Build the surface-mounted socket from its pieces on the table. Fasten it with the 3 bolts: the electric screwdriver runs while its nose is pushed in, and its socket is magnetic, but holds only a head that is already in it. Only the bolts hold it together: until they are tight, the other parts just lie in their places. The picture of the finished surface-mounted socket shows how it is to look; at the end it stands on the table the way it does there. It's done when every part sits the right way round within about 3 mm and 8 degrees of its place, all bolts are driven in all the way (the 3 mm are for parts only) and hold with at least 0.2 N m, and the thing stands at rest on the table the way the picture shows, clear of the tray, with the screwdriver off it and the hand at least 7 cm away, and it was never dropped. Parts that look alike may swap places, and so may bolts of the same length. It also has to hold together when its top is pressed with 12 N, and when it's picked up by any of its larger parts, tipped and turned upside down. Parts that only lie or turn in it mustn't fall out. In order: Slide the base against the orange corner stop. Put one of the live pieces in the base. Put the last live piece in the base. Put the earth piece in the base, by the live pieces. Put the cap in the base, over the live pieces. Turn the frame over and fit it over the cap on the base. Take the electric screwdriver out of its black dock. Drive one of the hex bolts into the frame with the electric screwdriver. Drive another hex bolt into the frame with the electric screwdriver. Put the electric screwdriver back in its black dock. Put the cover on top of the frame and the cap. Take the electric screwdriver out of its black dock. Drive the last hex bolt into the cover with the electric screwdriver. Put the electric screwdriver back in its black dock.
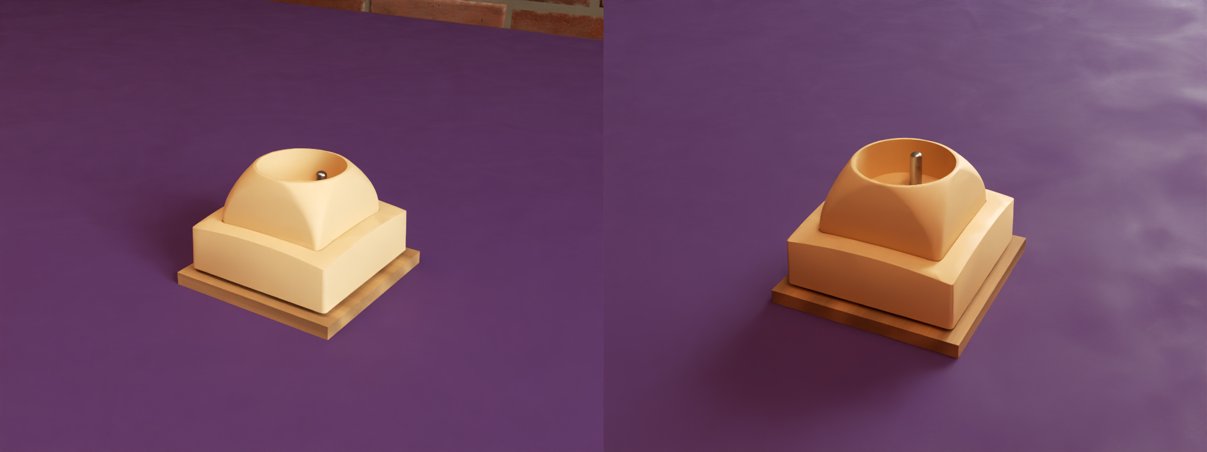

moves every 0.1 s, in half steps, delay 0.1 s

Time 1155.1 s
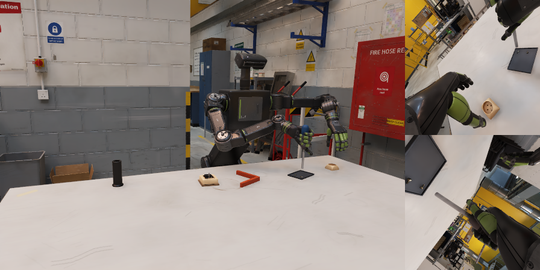C511 R618577577489525404598516493000t568595579i521535580m505527568r489525563l473539574e528582623 L670588625501600500489500599085t515503625i521403625m504403625r488402622l472403606e696538720

R494514496
R491522493
R490522495
R492518496502502499500
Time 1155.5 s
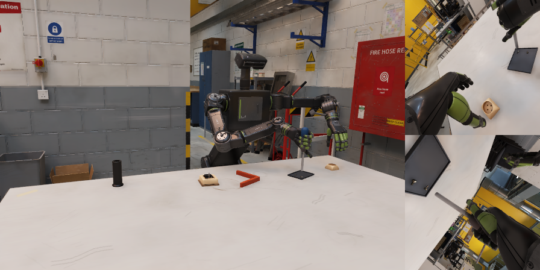C511 R617581576489525404598516493000t568595579i521535580m505527568r489525563l473539574e526584624 L670588625501600500489500599085t515503625i521403625m504403625r488402622l472403606e696538720

R496508500
R498500501
hold
hold
hold
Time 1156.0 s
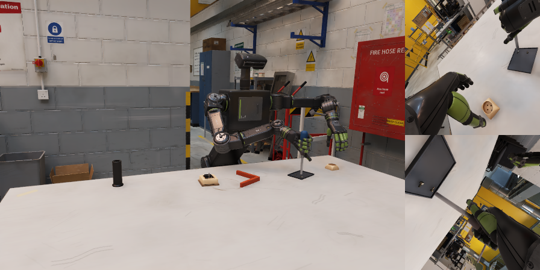C511 R616583576489525404598516493000t568595579i521535580m505527568r489525563l473539574e526584625 L670588625501600500489500599085t515503625i521403625m504403625r488402622l472403606e696538720

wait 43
R496498501
R494498502502504499500
R495498504501510497500
R494500507499518498500
R491502505500522500500
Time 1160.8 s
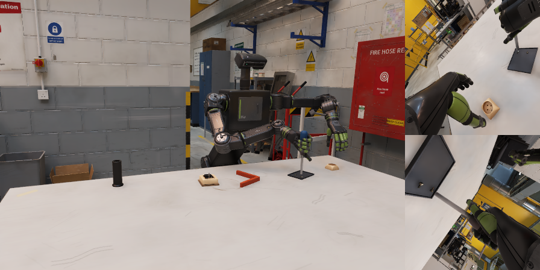C511 R615584576482525405598515485000t568595579i521535580m505527568r489525563l473539574e528585626 L670588625501600500489500599085t515503625i521403625m504403625r488402622l472403606e696538720

R493500505502518499500
R493500503502512499500
R494502502
R496504501
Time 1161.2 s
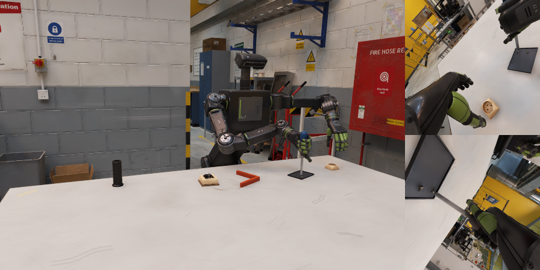C511 R614585577473525407596516476000t568595579i521535580m505527568r489525563l473539574e532586627 L670588625501600500489500599085t515503625i521403625m504403625r488402622l472403606e696538720

R499504503
R499504503
R498502501
R498500501
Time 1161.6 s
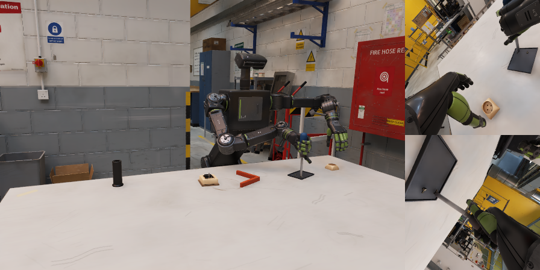C511 R614586577473525407596516476000t568595579i521535580m505527568r489525563l473539574e532586628 L670588625501600500489500599085t515503625i521403625m504403625r488402622l472403606e696538720

R496500501
R496500501
hold
hold
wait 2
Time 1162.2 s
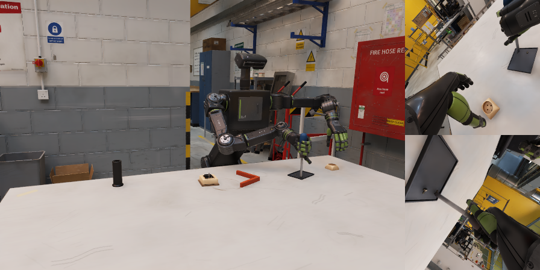C511 R614586577473525407596515476000t568595579i521535580m505527568r489525563l473539574e531587628 L670588625501600500489500599085t515503625i521403625m504403625r488402622l472403606e696538720

hold
R500500504500498500500
R503500507500494500500
R505500513500486500500
R508500516500478500500
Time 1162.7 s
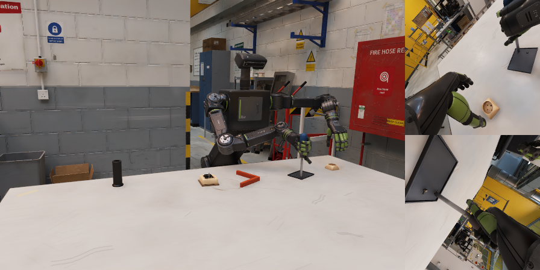C511 R615586577476525406597515479000t568595579i521535580m505527568r489525563l473539574e530587627 L670588625501600500489500599085t515503625i521403625m504403625r488402622l472403606e696538720

R512500521500474500500
R513500525500472500500
R514500527500470500500
R514500527500468500500
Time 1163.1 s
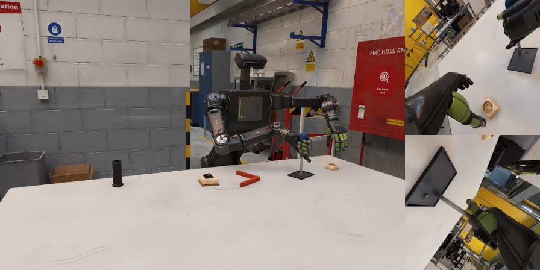C511 R618586582495525403599515498000t568595579i521535580m505527568r489525563l473539574e524587626 L670588625501600500489500599085t515503625i521403625m504403625r488402622l472403606e696538720

R515500529500468500500
R515500529500468500500
R513500529500468500500
R514500531500468500500
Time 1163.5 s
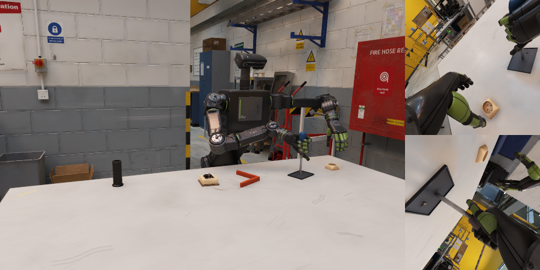C511 R623587588517526405596515522000t568595579i521534580m505527568r489525563l473539574e518585624 L670588625501600500489500599085t515503625i521403625m504403625r488402622l472403606e696538720

R514500531500468500500e475478486
R514500533499468498500
R516500530499470498500
R513500529500472500500
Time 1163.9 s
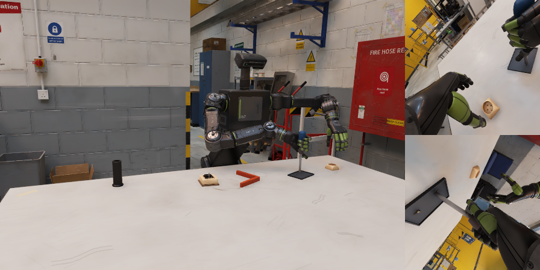C511 R627587595539525411589515543000t568595579i521534580m505527568r489525563l473539574e513580621 L670588625501600500489500599085t515503625i521403625m504403625r488402622l472403606e696538720

R511500524500476500500
R508500516500484500500
R504500511502490499500
R502500510
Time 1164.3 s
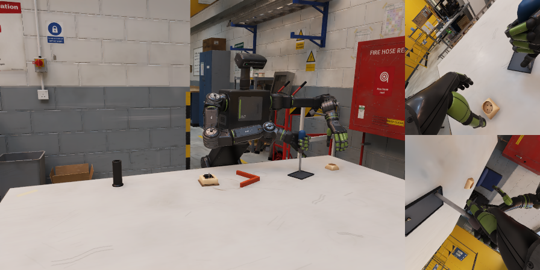C511 R630587599551526418581515556000t568595579i521534580m505527568r489525563l473539574e512576619 L670588625501600500489500599085t515503625i521403625m504403625r488402622l472403606e696538720

R502500510
R500500513500500500500
hold
R497500510
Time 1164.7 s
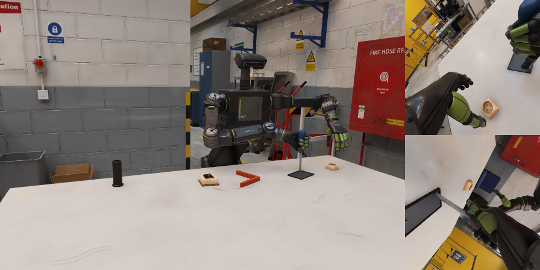C511 R631586600553525419581516557000t568595579i521534580m505527568r489525563l473539574e512577619 L670588625501600500489500599085t515503625i521403625m504403625r488402622l472403606e696538720

R496500508
hold
R497498503
R497496503
